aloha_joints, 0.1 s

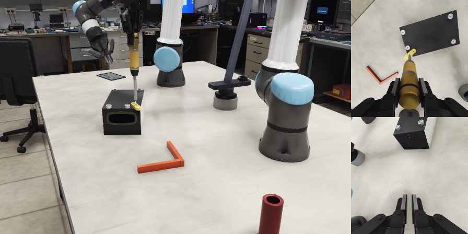R joints -31 -6 124 82 64 66, 400 -346 172, -24 64 -73, 91 -12 -40, 8. L joints 24 -4 97 93 90 -16, 429 112 324, 0 0 -100, -64 -77 0, 30. Camera 755 1112 471, -40 -84 -36, -91 42 1
[0.415, -0.068, 1.697, 1.628, 1.572, -0.276, 0.35, -0.542, -0.107, 2.156, 1.424, 1.122, 1.154, 0.09]

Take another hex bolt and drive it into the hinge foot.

[0.416, -0.067, 1.695, 1.626, 1.573, -0.275, 0.00, -0.647, -0.158, 2.181, 1.481, 1.226, 1.264, 0.10]
